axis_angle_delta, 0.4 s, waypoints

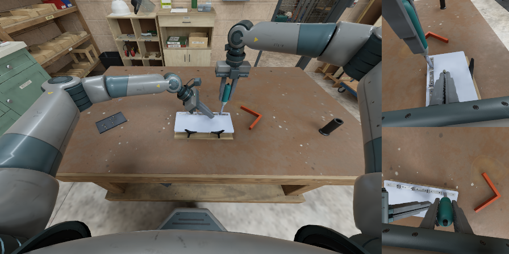R 650 -157 160, 0 0 -100, 1 -100 0, 32. L 605 -95 82, 0 -70 -71, -100 0 0, 3. Base. Camera 132 1 555, 64 1 -77, 2 -100 0

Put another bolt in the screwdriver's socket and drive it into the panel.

right position: 0.0 -0.1 -0.5; rotation: -0.95 0.28 -0.13 0.4; gripper: 0.0
left position: -0.1 -0.1 -2.2; rotation: -0.77 -0.24 0.58 0.4; gripper: 0.0
base: 0.0 0.0 0.0
